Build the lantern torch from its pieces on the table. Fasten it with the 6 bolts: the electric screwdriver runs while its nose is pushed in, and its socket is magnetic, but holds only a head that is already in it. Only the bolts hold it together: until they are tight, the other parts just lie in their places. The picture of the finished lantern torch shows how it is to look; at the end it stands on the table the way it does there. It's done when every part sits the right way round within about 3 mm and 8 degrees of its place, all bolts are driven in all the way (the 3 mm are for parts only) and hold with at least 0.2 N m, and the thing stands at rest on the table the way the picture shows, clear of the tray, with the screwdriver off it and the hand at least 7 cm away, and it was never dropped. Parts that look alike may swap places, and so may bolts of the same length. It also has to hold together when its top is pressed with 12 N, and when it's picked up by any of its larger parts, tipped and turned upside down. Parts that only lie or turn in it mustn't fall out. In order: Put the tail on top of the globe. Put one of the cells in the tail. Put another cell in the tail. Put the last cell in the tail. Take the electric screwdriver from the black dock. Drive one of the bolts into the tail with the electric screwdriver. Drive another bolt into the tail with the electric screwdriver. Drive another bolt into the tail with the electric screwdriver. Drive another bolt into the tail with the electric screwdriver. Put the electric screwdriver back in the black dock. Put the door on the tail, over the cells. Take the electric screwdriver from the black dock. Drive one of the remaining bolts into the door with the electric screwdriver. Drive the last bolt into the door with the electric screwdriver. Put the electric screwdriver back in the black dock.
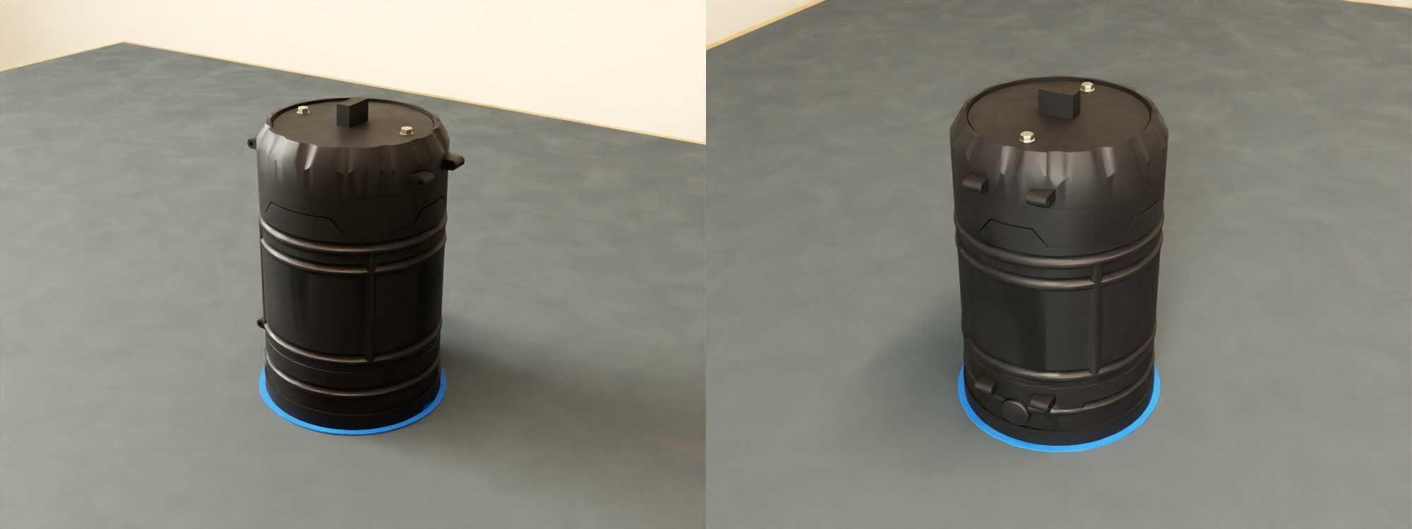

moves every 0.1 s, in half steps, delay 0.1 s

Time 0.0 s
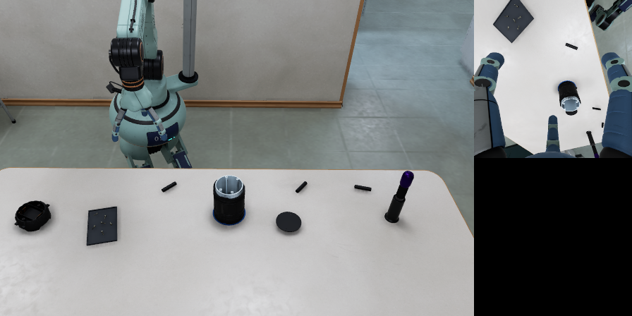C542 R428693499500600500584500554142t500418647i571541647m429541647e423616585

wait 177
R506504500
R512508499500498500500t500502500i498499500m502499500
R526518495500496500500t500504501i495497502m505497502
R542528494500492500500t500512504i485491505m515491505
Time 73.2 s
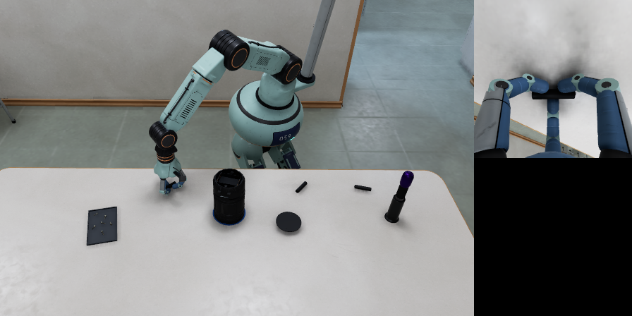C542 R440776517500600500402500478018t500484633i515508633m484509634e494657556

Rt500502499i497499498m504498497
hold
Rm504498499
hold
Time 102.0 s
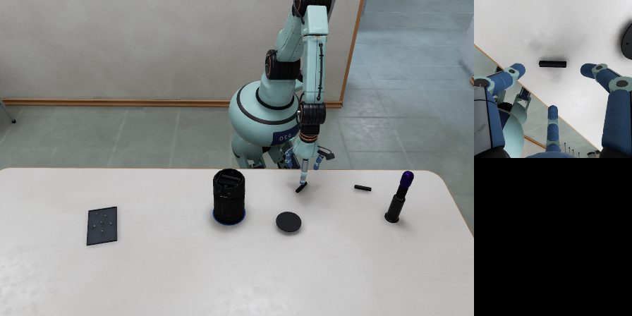C542 R560755520500600500408500462089t500447647i545526647m454526646e558623573

hold
hold
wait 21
R500502500t500501500i499499500m501500500
R500510496
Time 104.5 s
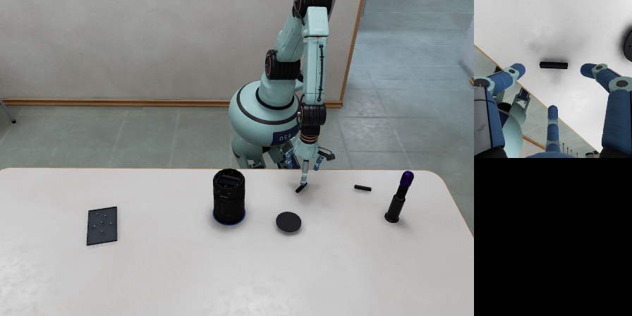C542 R560755520500600500408500461089t500447647i545526647m454526646e558623572

R498522492500502500500t500504500i497498500m503498500
R497540486500504500500t500507500i492495500m509495500
R497554482500506500500t500515498i481489497m519489497
R497550484498506500500t500523495i472484492m529483492
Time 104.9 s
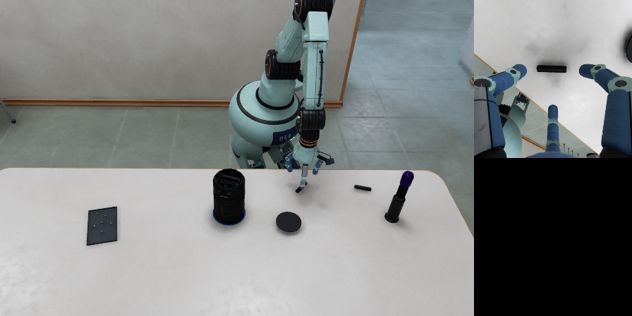C542 R560759519500600500407500462085t500449647i544525647m456525646e559626568

R498536490t500497500i504503500m496502500
R498518496
R500504498500500500500
R500500500
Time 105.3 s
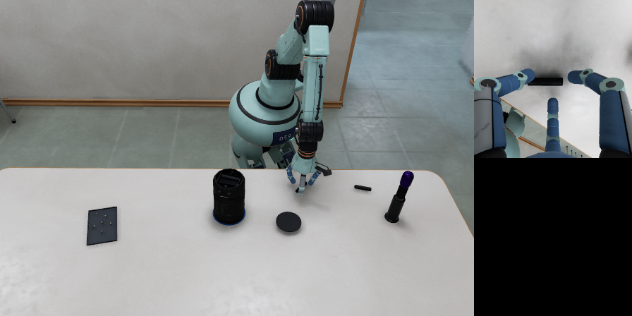C542 R560769516500600500406500465063t500457646i533519646m467519645e559631561

hold
hold
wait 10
R502502502t500509494i490494491m510494491
R504506504t500512491
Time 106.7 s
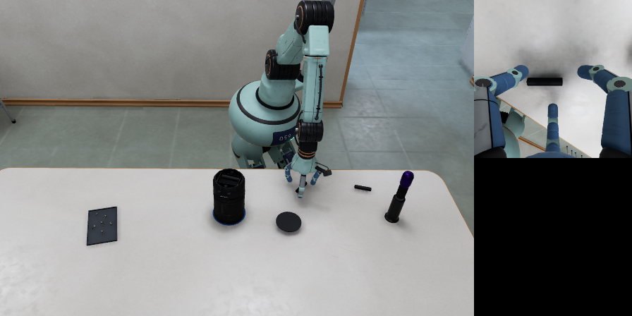C542 R560769516500600500406500465079t500452646i541524646m459524646e559631561

R506512508t500512491i488493488m513493488
R508514508t500513491i490494493m510494493
R508514508t500509494i496498495m504498495
R506516508i497498498m502499498
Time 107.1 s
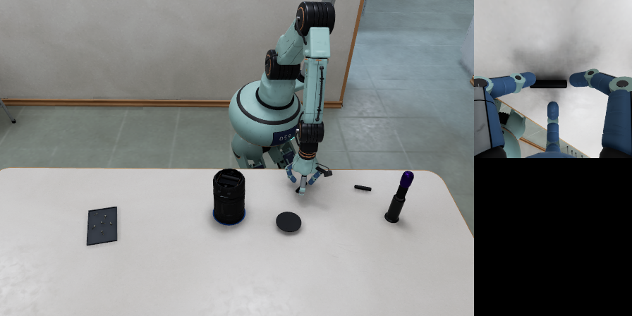C542 R561771517500600500406500465049t500467636i528516635m473516634e560632560

R504518506t500503499i497498499m502499499
R502518504t500501503i492495496m509495496
R500516502t500506500i481489489m519489489
R500514498t500496502i500500501m500500501
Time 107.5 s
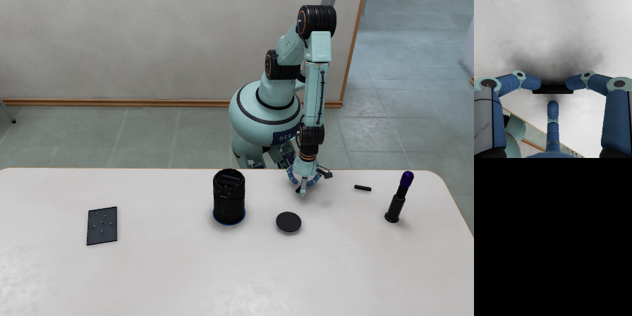C542 R562775518500600500406500465038t500473633i523513632m477513632e561634558

Rt500499498
R502504498i509507506m491506506
Ri505503502m496503502
hold
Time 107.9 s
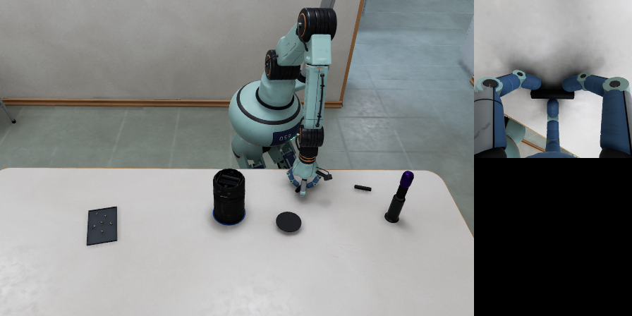C542 R562776518500600500406500465035t500473633i522512632m478512632e561636556

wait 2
Rt500510500i493496500m507496500
Rt500514500i490494500m510494500
Rt500513500i489494500m510494500
Rt500499499i498499499m501499499
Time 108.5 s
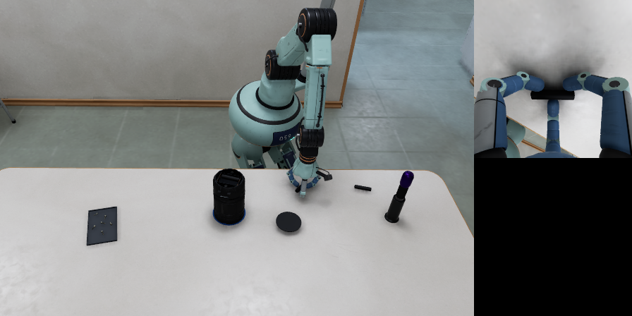C542 R562776518500600500406500465026t500481633i519511633m482511633e561636556

Rt500498498i498500497m502498497
hold
Rt500502499i497499498m505497498
hold
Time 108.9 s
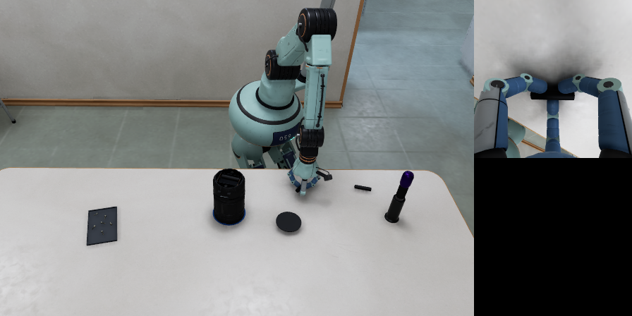C542 R562776518500600500406500465020t500482632i515508631m484509632e561636556

Rm504498499
hold
hold
hold
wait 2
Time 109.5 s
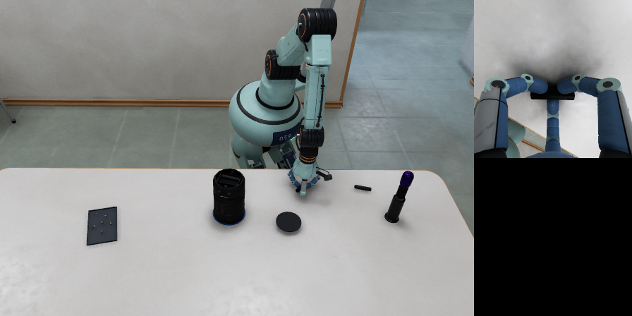C542 R562776518500600500406500465018t500483632i514508631m484509632e561636556

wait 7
R498496500
R498490500
R500482502
R500472500
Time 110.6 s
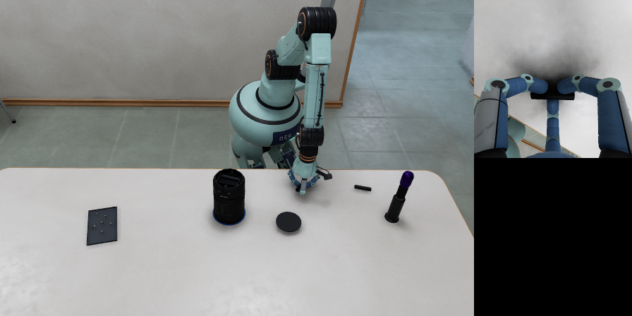C542 R562776518500600500406500465018t500483632i514508631m484509632e561635557

R500470500
R502478500
R502486500
hold
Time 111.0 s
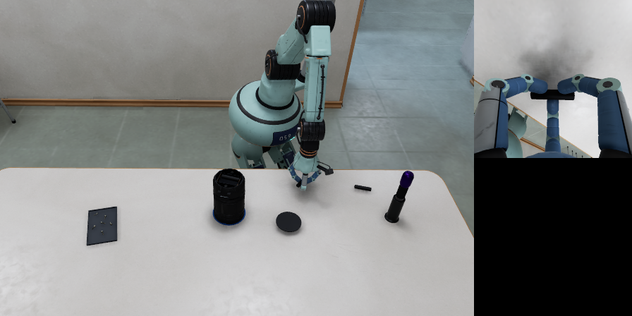C542 R562770518500600500406500465018t500483632i514508631m484509632e560631561

hold
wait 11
R496494498
R490486494500498500500
R479474489500490500500
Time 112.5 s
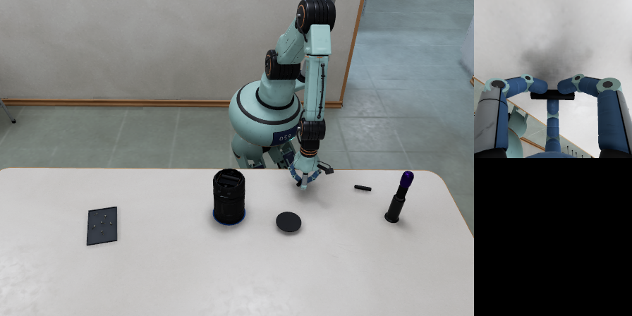C542 R562769518500600500406500465018t500483632i514508631m484509632e560631562

R465462482500478500500
R455450476500466500500
R449444472500456500500
R443442469500452500500
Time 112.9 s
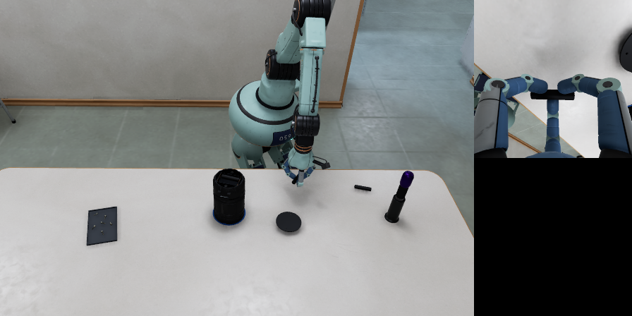C542 R555761514500600500413500451018t500483632i514507631m484509632e557627566

R441444469502452500500
R439446469502452502500m504497498
R437446469500452502500i498501500
R437448469500452500500
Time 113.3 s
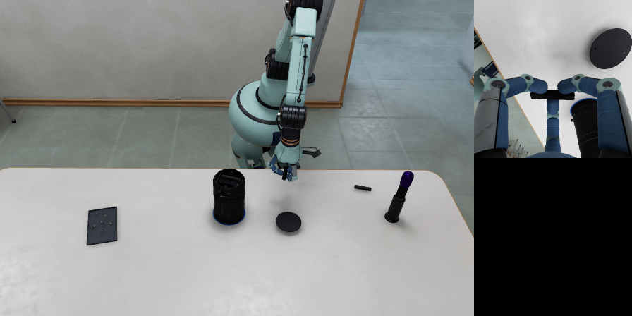C542 R542748508500600500436500423018t500483632i514507631m484509632e552625569

R436448467500452500500
R434448463500452502500i498499499m504498498
R436450463500454502500
R436452465500452500500
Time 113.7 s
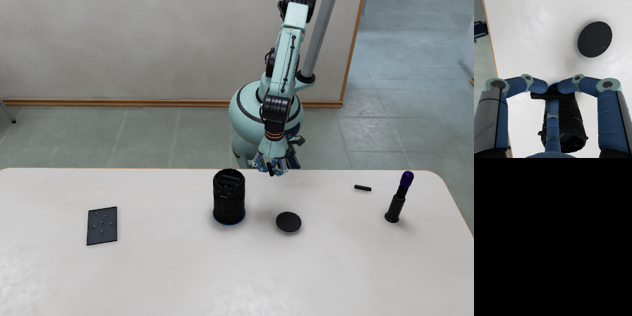C542 R530738501501600500464500407018t500483632i514508631m484509633e547624569

R434452465500450500500
R436456467500450502500
R433458469500448502500m503498498
R435464469500446500500
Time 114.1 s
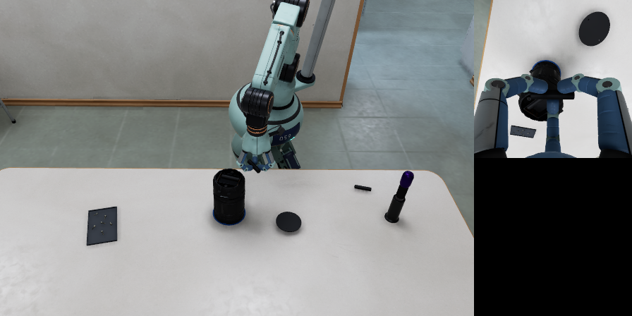C542 R515727494501600500500500400018t500483632i515507631m485509633e541626567

R436470467500442500500i497500499
R441480469500442502500
R451490474500446502500
R461498478500454500500
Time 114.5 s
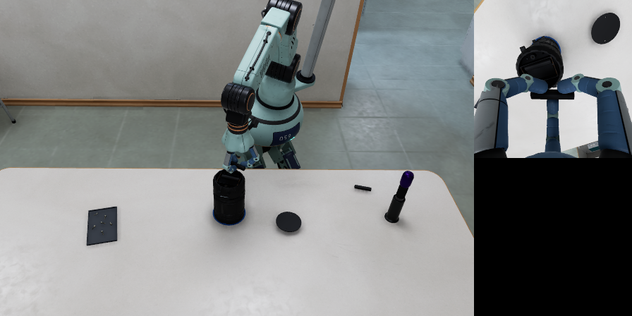C542 R500719486500600500546500411018t500483632i514507631m484509633e534631561

R469504482500464500500
R481506489498474500500
R488506493498484502500
R494504496500494502500
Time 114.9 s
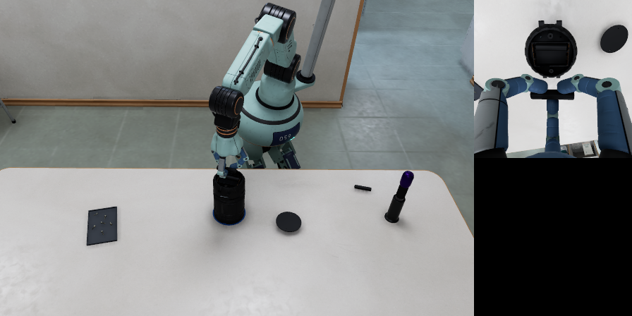C542 R493719482501600500569500428018t500483632i514507631m484509633e530635557

hold
Ri498501500
hold
hold
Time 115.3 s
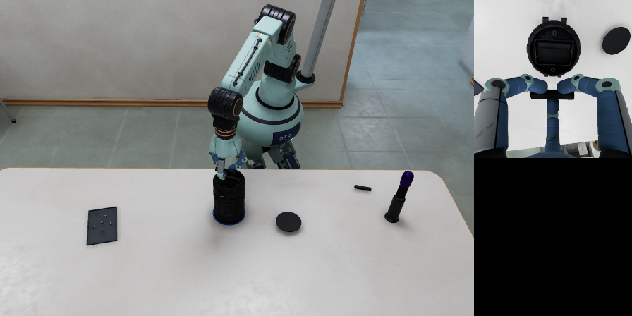C542 R492720482500600500571500430018t500483632i514507631m484509633e530635557

Ri498500499
hold
hold
hold
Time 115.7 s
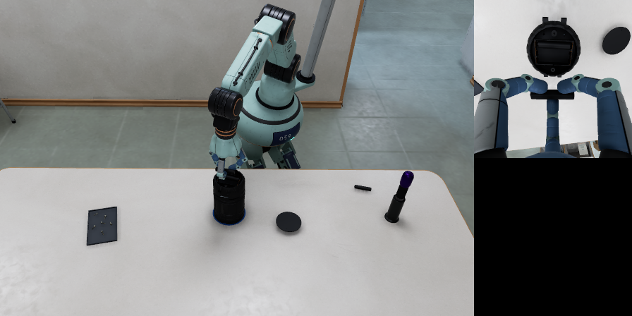C542 R492720482500600500571500430018t500483632i514507632m484509633e530635557

hold
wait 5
R502508506
R503520512
R505534520500502500500
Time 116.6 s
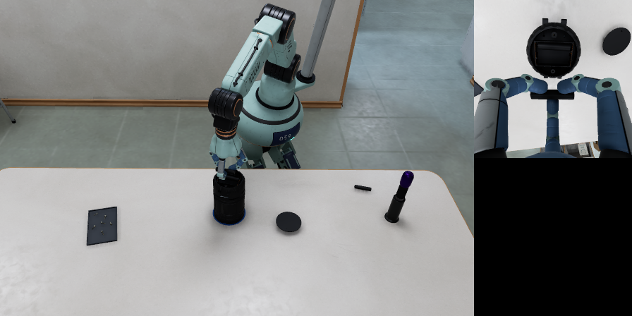C542 R492721482500600500571500430018t500483632i514507632m484509633e530635557

R507546528
R505550524500502500500
R503544514
R502534506500502500500
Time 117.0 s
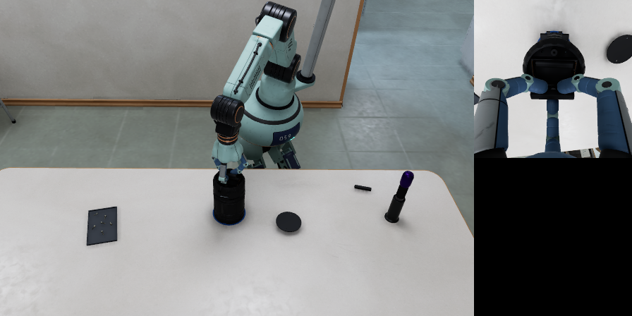C542 R493731487500600500570500429018t500483632i514507632m484509633e531634558

R502522500
R500510498
hold
hold
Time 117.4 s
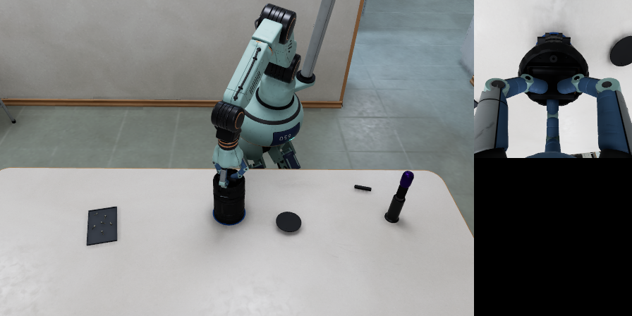C542 R494735488500600500570500428018t500483632i514507632m484509633e530635557

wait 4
R500504500
R500506500
R500508500
R500508500
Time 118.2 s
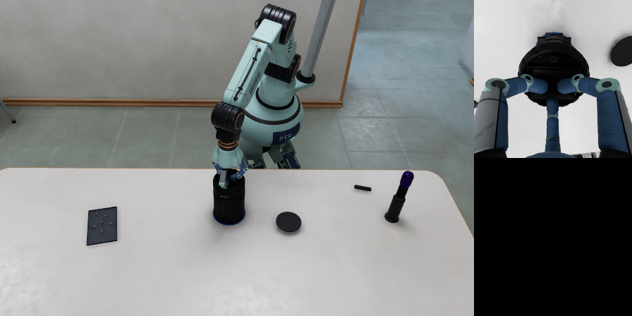C542 R494736487500600500570500428018t500483632i514507632m484509633e530635557

R500508500
R500500500
hold
hold
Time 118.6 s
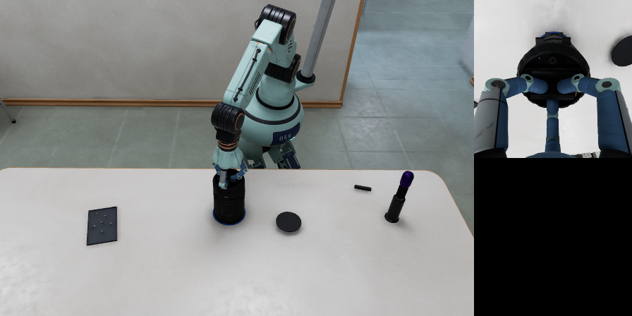C542 R494736487500600500570500428018t500483632i514507632m484508632e530635557

hold
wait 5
R502500500m503499499
R502498500i499500500m501500500
R500496500t500499500i501500500m499500500
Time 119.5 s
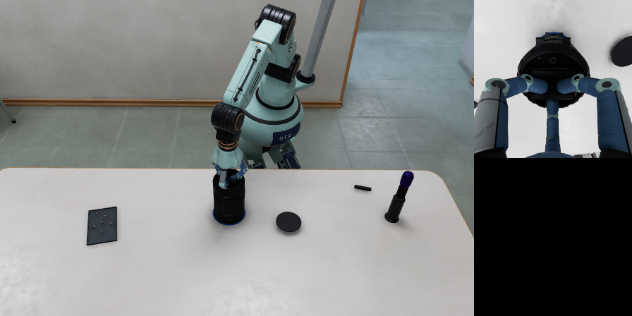C542 R494736487500600500570500428018t500483632i514507632m484509632e530635557

R500490500t500497500i503502500m497501500
R500482500t500499500i501500500m500500499
R500468500t500498500i502502500m499501499
R502456500t500495500i504503500m497502500
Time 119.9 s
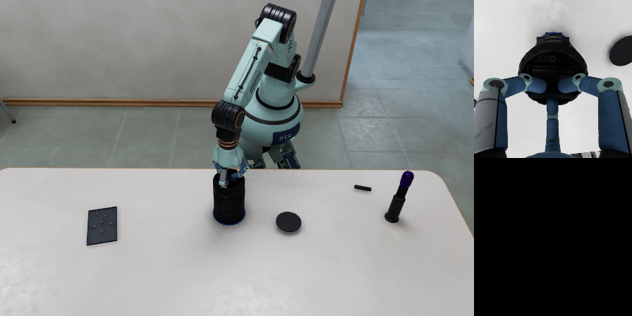C542 R494734487500600500570500428022t500481632i516508632m482509632e530635557

R500458500t500486503i515509506m486509506
R500470502t500482510i520512513m480512514
R500484500t500479514m482511513
R500494500t500485511i512508509
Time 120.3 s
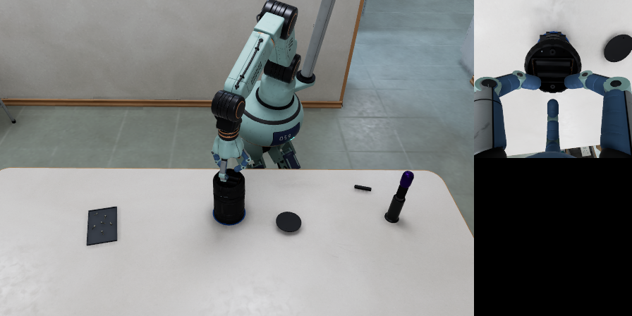C542 R494726488500600500570500428047t500469635i527515638m472516638e531632560

hold
hold
hold
hold
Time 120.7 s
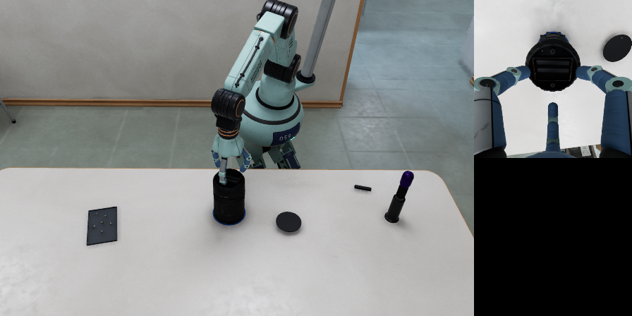C542 R494725488500600500570500428074t500455647i539523646m461523646e531632560

hold
hold
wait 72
Rt500499500i501500500m499501500
R504502508
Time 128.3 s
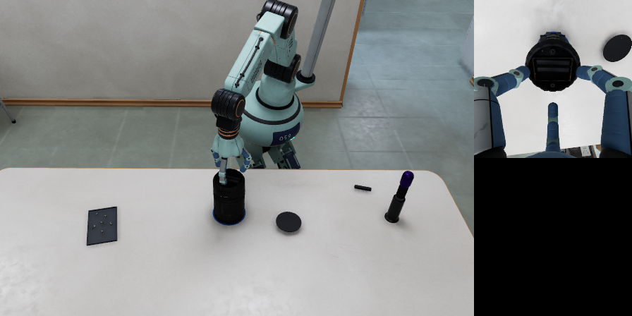C542 R494725488500600500570500428075t500455646i540523646m461523646e531632560

R507504520t500496500i503502500m496502500
R508504532
R512504545t500496500i504502500m496502500
R514508551t500496500i504502500m497502500
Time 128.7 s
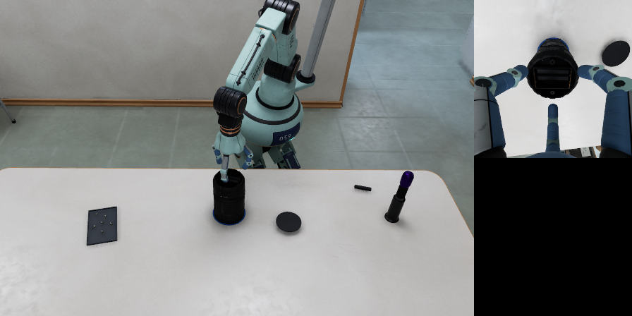C542 R495726493500600500570500428081t500451646i542524646m458524646e533630563

R516510551t500496500i504502500m497502500
R514514541
R509518526
R503518514
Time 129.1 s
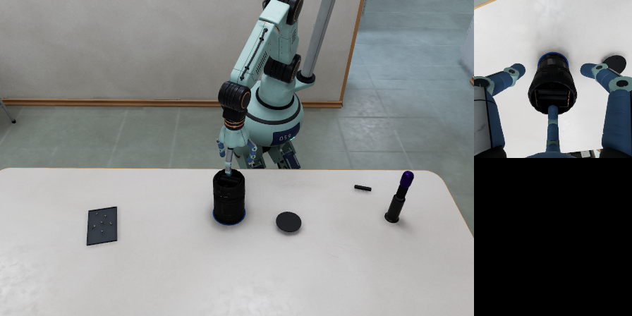C542 R498729503500600500570500428089t500447646i546526647m455526646e536625569

R502514504
R500510500
hold
hold
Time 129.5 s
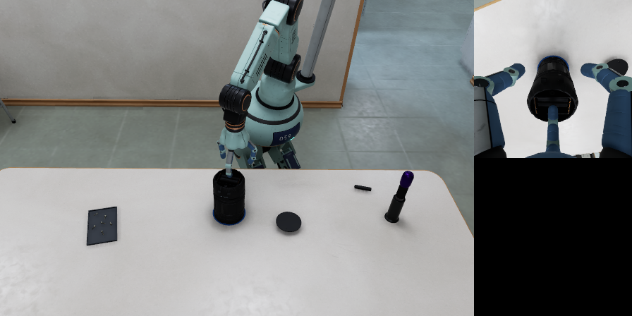C542 R499731504500600500570500428089t500447646i546526646m455526646e536625569

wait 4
R500504498
R498506498
R498506498
R500506500
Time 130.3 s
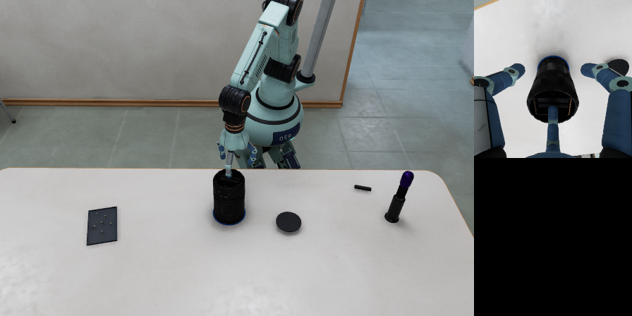C542 R498732503500600500570500428090t500447646i546526646m455526646e536625568

R500506500
R500506500
R500504500
R500504500
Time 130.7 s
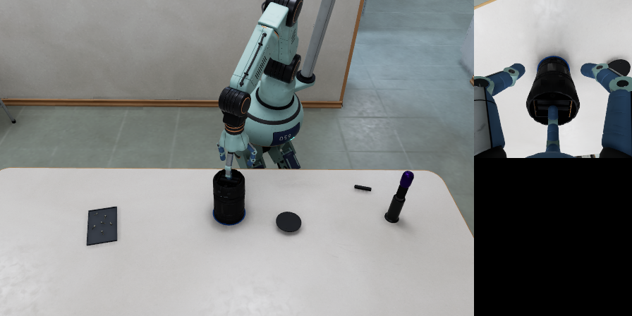C542 R498733503500600500570500428090t500447646i546526646m455526646e536626568

hold
hold
hold
hold
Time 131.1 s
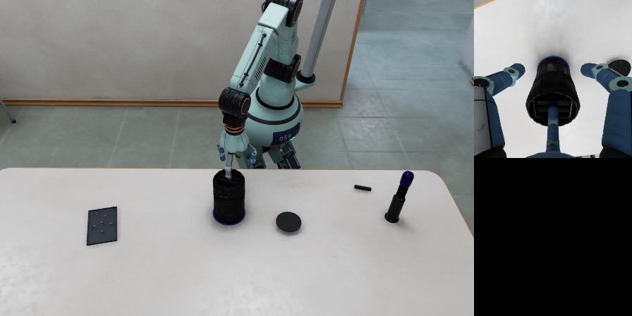C542 R498734503500600500570500428090t500447646i546526646m455526646e536626568

hold
hold
R498500496
R498500494
R496502490
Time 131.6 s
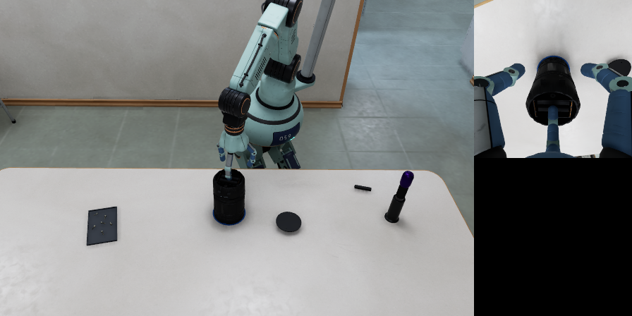C542 R498734503500600500570500428089t500447646i546526646m455526646e535626568

R495502486
R495500484
R497500486
R497496488
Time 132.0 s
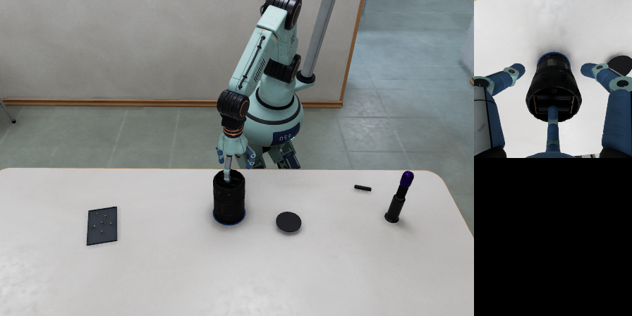C542 R497734500500600500570500428089t500447646i546526646m455526646e534627566

R497490488
R495480482
R491474474
R491472472
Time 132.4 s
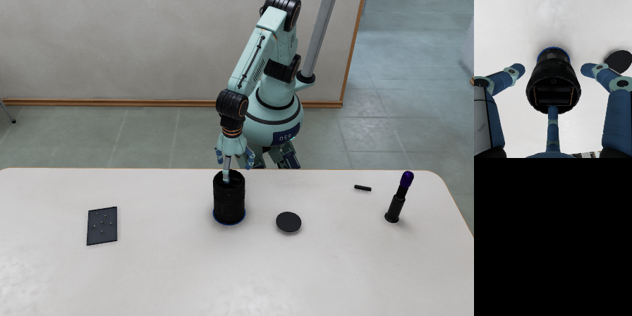C542 R496731497500600500570500428089t500447646i546526646m455526646e534628565

R491472474
R495480484
hold
R500500498
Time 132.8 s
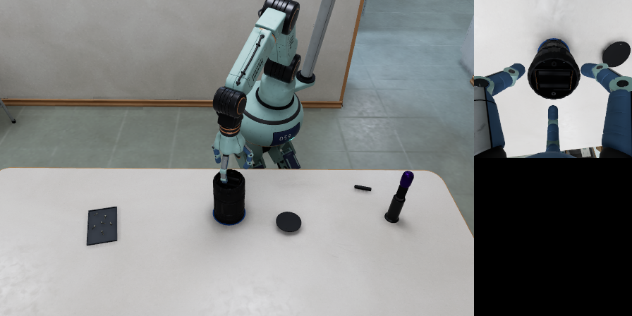C542 R495726492500600500570500428090t500447646i546526646m455526646e533630563

hold
hold
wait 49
R502500502
R510500502
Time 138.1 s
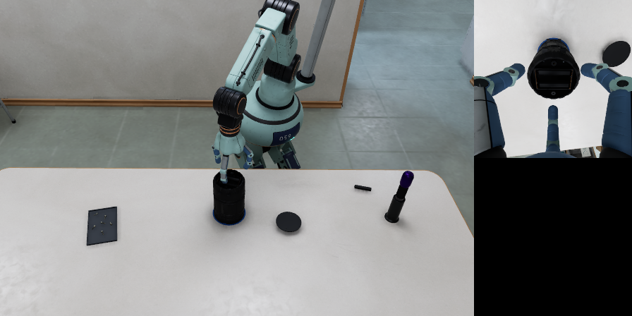C542 R495726492500600500570500428090t500447646i546526646m455526646e533630563

R522498505
R542496508
R562496511500498500500
R579500516
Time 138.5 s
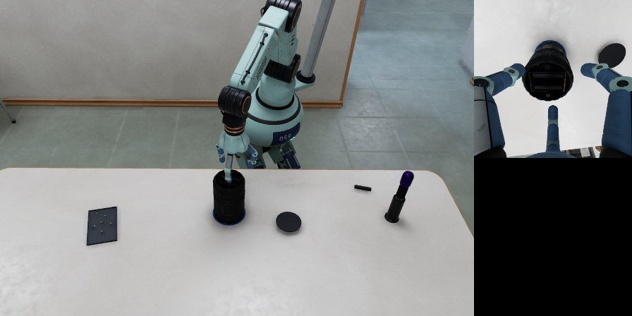C542 R500726493500600500570500428090t500447646i546526646m455526646e535628564

R587502518
R589506518500498498500
R587508520
R589510520
